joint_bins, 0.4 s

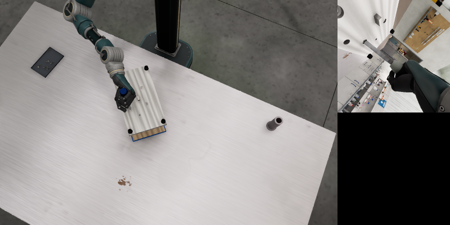R joints 55 14 -63 92 12 -32 -50, 668 164 283, 99 11 -8, -12 99 -12, 0, tips 35 64 102, 20 38 68, 5 36 67, -10 33 63, -22 31 60. Torso joints 695. Base. Camera 885 477 1310, -28 -13 -95, -44 90 1

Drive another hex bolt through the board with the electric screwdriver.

127 128 128 128 127 130 127 0 128 128 128 128 128 128 128 128 128 128 128 128 128 128 128 128 128 128 128
